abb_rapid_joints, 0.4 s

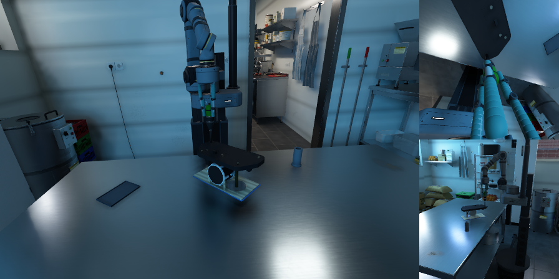R joints 25 -43 -5 141 -13 52 -59, 387 -7 282, 0 0 -100, 89 -46 0, 35. Torso joints 813. Base. Camera 1292 -33 512, -93 2 -37, 4 100 -5
MoveAbsJ [25.0,-42.6,-5.4,141.1,-13.4,51.9,-58.7], vmax, fine, tool0;
g_MoveTo 35.4;
Set_torso [812.8];
Set_base [0.0,0.0,0.0];

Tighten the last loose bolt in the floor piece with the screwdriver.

MoveAbsJ [26.5,-45.0,-5.8,131.4,-17.2,64.5,-61.5], vmax, fine, tool0;
g_MoveTo 0.0;
